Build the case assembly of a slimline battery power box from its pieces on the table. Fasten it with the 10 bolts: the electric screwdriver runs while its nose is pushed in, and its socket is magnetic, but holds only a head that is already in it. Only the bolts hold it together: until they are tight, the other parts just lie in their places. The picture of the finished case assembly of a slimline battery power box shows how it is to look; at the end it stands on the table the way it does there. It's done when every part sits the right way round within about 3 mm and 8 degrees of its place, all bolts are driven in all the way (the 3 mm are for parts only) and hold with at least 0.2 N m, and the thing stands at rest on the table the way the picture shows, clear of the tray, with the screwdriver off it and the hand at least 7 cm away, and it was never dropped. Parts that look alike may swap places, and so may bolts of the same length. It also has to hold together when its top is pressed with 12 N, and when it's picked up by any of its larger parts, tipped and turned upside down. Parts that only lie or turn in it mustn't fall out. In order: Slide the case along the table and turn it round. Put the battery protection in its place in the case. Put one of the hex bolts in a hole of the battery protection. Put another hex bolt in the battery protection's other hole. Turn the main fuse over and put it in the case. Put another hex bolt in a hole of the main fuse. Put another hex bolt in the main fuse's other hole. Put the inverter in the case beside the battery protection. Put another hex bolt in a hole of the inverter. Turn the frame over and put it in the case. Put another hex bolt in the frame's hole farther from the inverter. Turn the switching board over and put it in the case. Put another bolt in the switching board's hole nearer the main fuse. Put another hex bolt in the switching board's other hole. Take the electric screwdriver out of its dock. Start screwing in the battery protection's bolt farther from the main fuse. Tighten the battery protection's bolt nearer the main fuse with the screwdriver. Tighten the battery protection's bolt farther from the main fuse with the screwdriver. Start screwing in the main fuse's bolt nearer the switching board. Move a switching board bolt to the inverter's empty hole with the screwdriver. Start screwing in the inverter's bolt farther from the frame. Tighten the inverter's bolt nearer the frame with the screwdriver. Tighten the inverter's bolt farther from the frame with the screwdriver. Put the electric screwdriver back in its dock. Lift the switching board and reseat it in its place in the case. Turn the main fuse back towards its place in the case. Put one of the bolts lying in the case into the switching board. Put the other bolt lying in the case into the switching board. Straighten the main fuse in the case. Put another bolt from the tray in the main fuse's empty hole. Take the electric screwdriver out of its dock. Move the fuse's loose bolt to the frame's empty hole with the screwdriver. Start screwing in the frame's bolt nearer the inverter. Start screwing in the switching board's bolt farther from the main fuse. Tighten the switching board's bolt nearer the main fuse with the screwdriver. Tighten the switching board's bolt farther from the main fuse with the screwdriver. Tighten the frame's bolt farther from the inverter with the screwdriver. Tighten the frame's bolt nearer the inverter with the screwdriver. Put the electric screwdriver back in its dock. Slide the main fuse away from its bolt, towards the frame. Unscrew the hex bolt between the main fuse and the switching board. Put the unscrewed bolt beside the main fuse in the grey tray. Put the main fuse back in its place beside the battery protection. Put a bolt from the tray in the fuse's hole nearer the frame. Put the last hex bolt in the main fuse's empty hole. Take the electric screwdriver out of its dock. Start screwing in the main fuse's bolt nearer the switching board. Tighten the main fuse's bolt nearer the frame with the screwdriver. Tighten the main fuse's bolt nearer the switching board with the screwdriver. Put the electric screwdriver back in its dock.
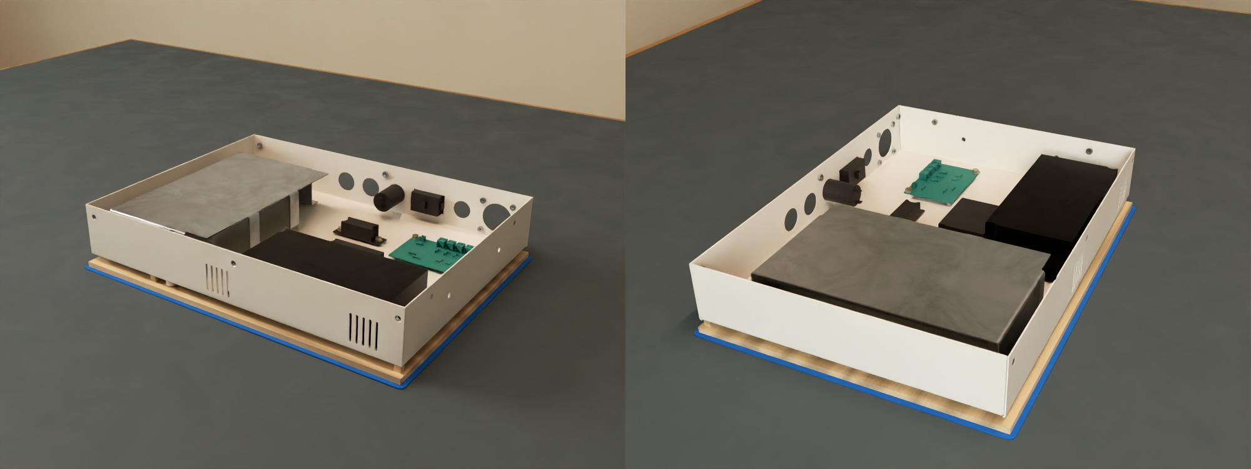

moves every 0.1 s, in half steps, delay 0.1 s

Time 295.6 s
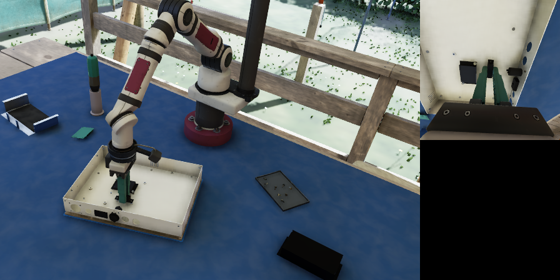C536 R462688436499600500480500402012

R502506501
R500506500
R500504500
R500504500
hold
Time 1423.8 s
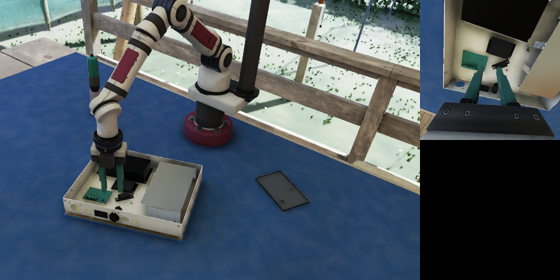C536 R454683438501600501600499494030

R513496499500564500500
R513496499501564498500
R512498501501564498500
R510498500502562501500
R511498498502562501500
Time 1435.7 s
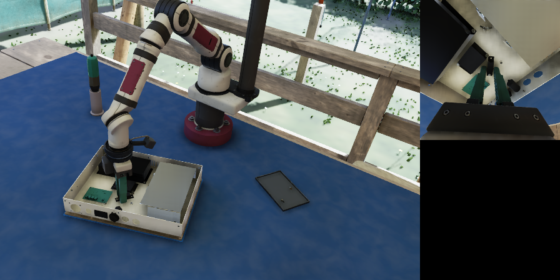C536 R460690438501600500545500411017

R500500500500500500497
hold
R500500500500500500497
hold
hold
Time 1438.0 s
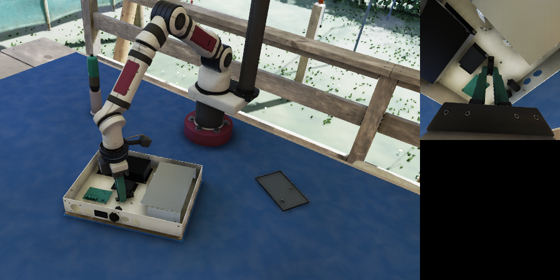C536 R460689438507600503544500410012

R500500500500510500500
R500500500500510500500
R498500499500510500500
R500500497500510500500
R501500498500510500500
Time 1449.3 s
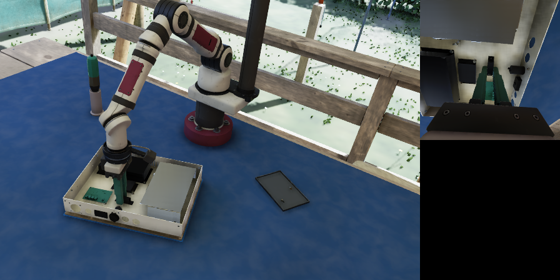C536 R460690436502600499480500402012

R500506500
hold
R500500500
hold
hold
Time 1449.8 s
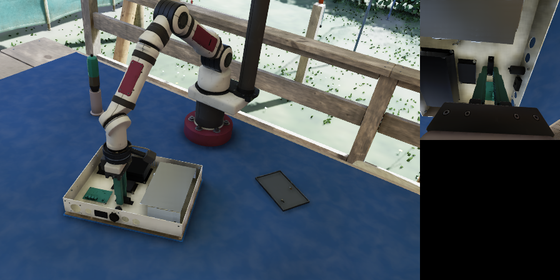C536 R460690436502600499480500402012

hold
hold
hold
hold
hold
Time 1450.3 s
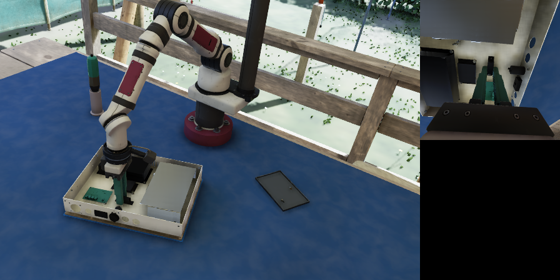C536 R460690436502600499480500402012

hold
R500500500500500500512
hold
hold
R498498499
hold
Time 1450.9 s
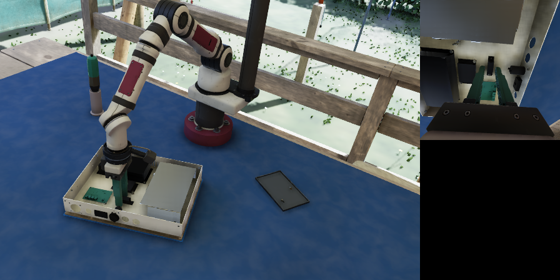C536 R460690436502600499480500402024

R500500500
hold
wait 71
R500494500
R500478500
R502468501500494500500
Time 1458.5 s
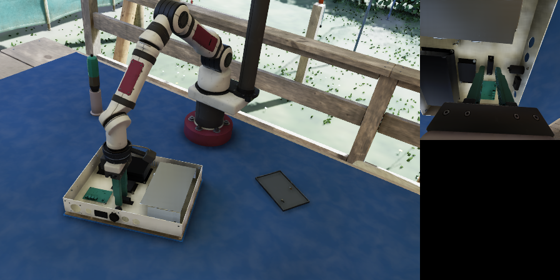C536 R460689436502600499480500402024

R503470502500480500500
R504476505500466500504
R505478506499452502500
R507482507499442502507
R511484508500438500500
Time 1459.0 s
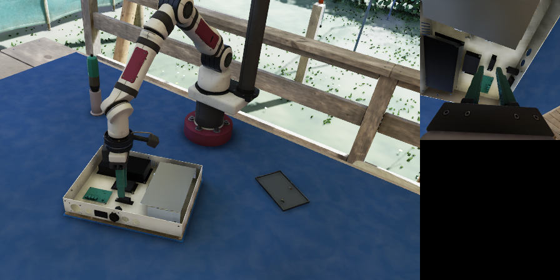C536 R461681437501600499510499400035

R511486508500436500509
R510486510500436500500
R510486510500438500500
R509486509502438501500
R509486509502436501500
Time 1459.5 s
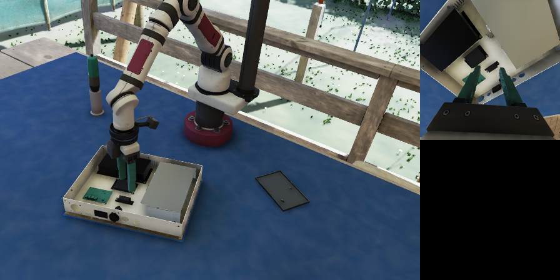C536 R464677440501600500564499423044

R511488508500436500500
R511488508500436500500
R510490510500436500500
R510492510500436500500
R510498510500438500500
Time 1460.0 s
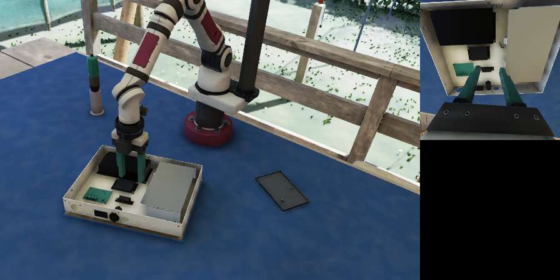C536 R466674442501600500596499473044

R511502508500438500500
R511506508500438500500
R509506509499436502500
R510506510499436502500
R510508510500436500500
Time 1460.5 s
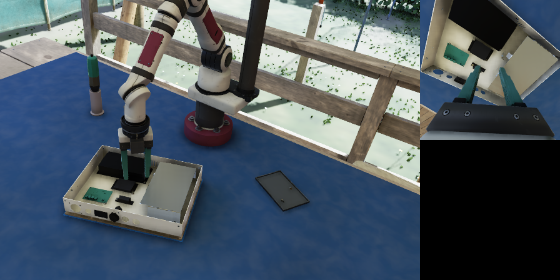C536 R469675445500600500595500532044

R512508511502438501500
R510506510502438501500
R510506510500436500500
R509508511500436500500
R510510510500440500500
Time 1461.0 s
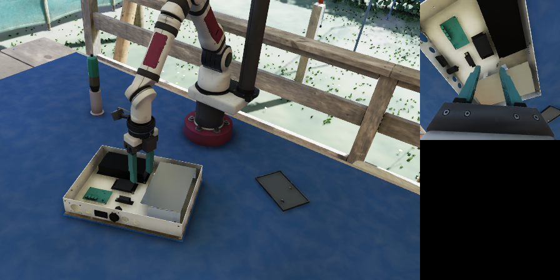C536 R472677447499600501560500580044

R510510510500446500500
R507512507500454500500
R506518505500466500500
R503526502500482500500
R500530503500494500500
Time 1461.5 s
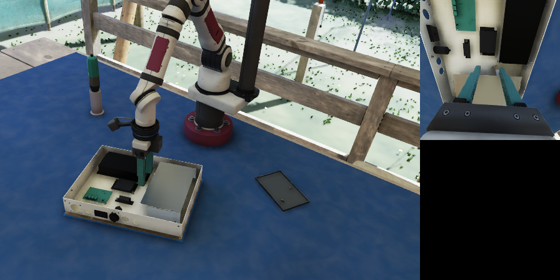C536 R474681449499600501522499598044

R500526500500498500500
R500518500
R500508500
hold
hold
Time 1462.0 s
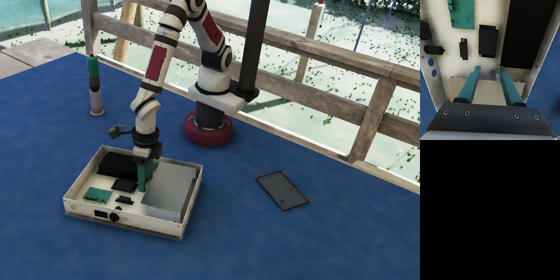C536 R474686449499600501520499598044

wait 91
R503504500
R507510500
R507514500
R503514500
R500508500
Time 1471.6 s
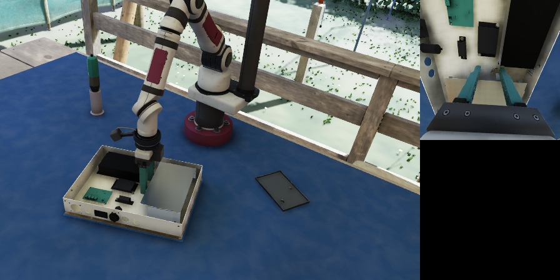C536 R475688449499600501520499598044

R500502500
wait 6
R500502500
hold
R500504500
R500504500500498500500
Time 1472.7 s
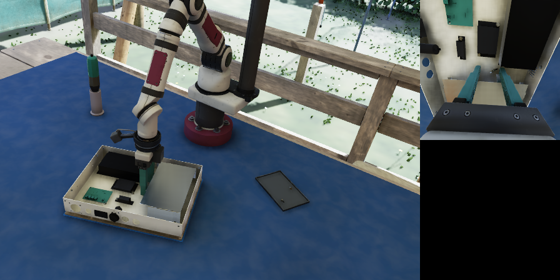C536 R475689449499600501520499598044

R500504500
R500504500
R500504500
R500504500
R500504500
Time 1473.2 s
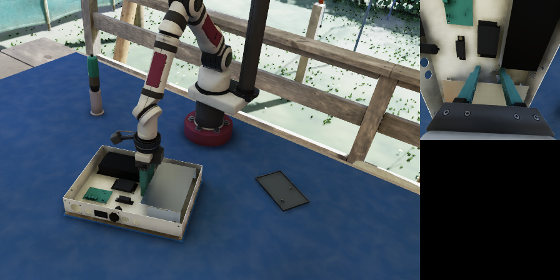C536 R475690449499600501519499598044

R500504500
R500504500
R500500500
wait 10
R500498500
hold
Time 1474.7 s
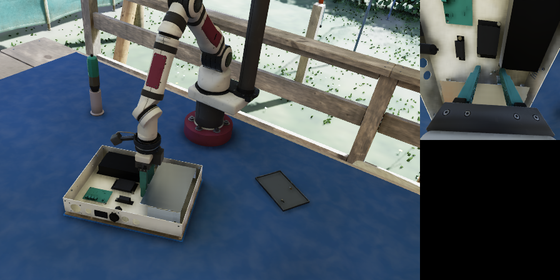C536 R475691449499600501519499598044

hold
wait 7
R498500496
R499500492
R498500489
R498500489
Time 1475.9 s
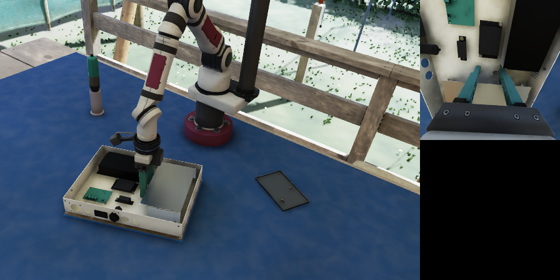C536 R475691448499600501519499598044

R497498490
R499498492
R499500492
R499502492
R497500493
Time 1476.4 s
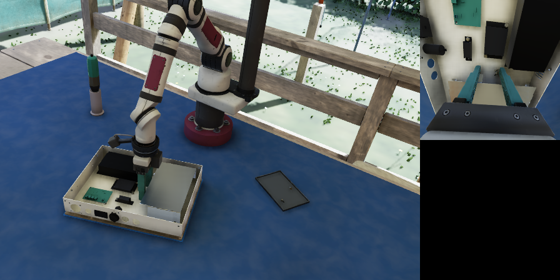C536 R474691446499600501519499598044

R496500492
R497500490
R497500490
R494500491
R493500493
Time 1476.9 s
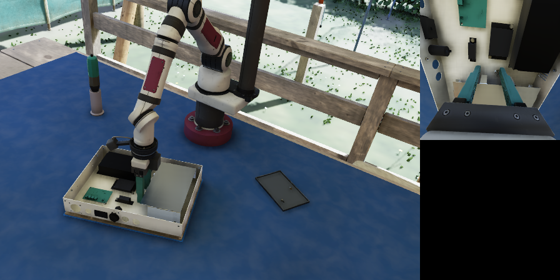C536 R473691443499600501519499598044

R495500494
R496500492
R496500492
R497500493
hold
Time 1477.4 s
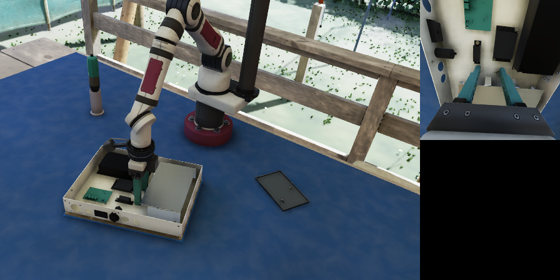C536 R472691441499600501519499598044

hold
hold
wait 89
R500498503
R499494504
R499478504
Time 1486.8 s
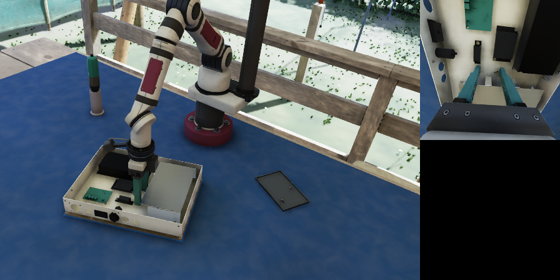C536 R472690442499600501519499598044

R500462503
R504458501501502498500
R508464503501504496500
R515472506500506490500
R524476508499508484500
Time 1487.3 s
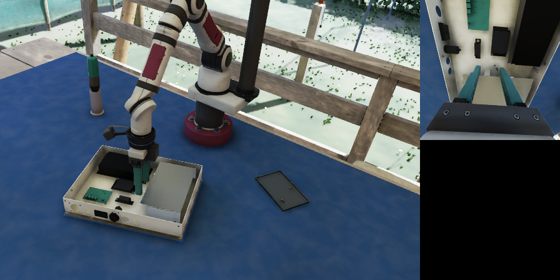C536 R473681442501600501521499598044

R536478509499510477500
R544478507496512472500
R550484502492512470500
R550490496491512469500
R544496490490514470500
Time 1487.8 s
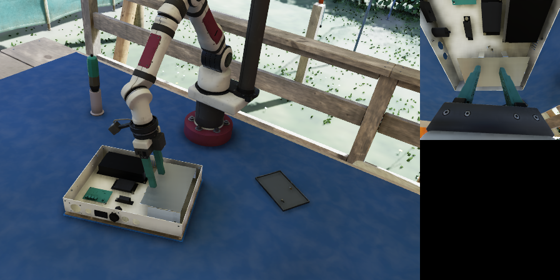C536 R484676444523597495531497595044

R536500484487514473500
R529506484488514476500
R521510485490514480500
R514508488492510487500
R507506490493508493500
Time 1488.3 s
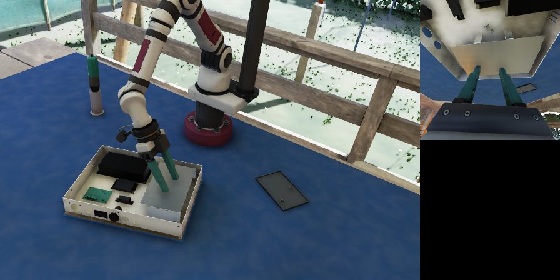C536 R493677440542589482542499591044

hold
R501502498500502497500
hold
hold
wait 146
R500488500
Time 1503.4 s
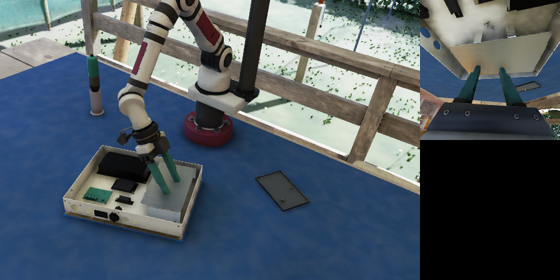C536 R493678439544587479545499590044

R501468498
R500460497506508495500
R496466495519522484500
R491478496531532478497
R490490497536536477500
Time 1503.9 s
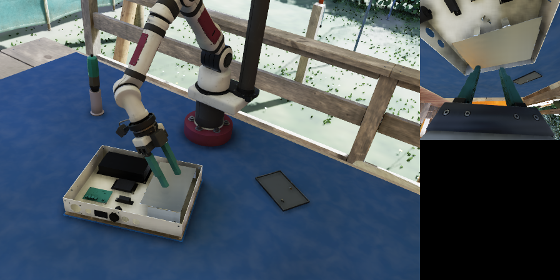C536 R493670439548586482554488583044

R488500499539538477500
R486502502542540479497
R485502504543540482500
R484504505543538485497
R483504507545536486500
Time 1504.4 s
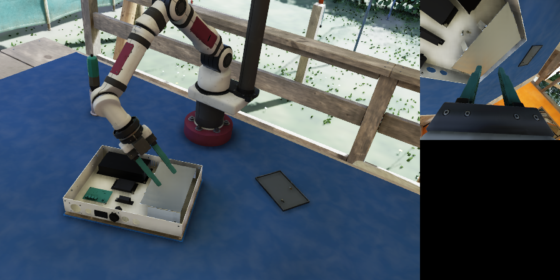C536 R489670439560580495572449547036

R483504507547536487497
R483506507547538490500
R483506510546538491497
R483504510547536492500
R481504509549536494497
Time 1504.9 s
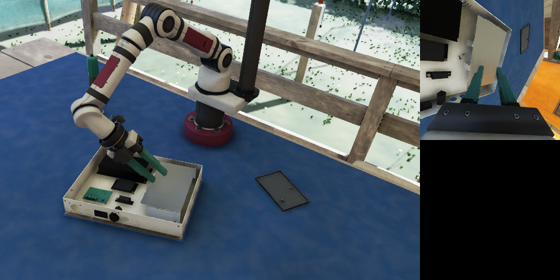C536 R484671441568573506574433494030

R480504510548536495500
R481504509547534497497
R481504509548534498500
R481504509550534499497
R483502507550534499500
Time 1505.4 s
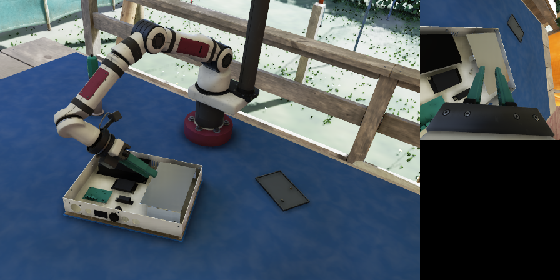C536 R479671444573566515561446441021

R484502508549534501497
R485506507548534502500
R485508507548534502497
R485516507545532503500
R488526506540528502497
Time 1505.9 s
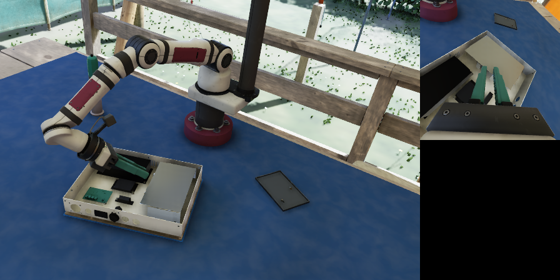C536 R474673445578560520536483408015

R495536504529520501500
R500540503514510501500
R505536504
R508528503
R507516500499500502500
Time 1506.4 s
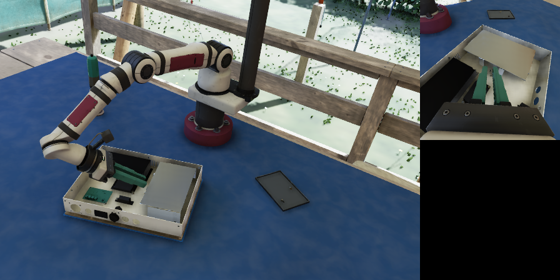C536 R474682447580557521525500403012

R503508500499500502503
hold
R500500500
R500498500500500500497
hold
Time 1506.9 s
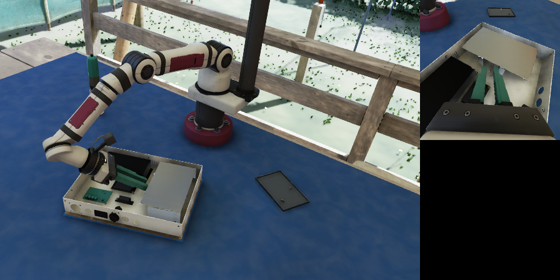C536 R475684447579557520525500403015

R500500500
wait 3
R500500500500500500503
hold
hold
R500500500500500500497
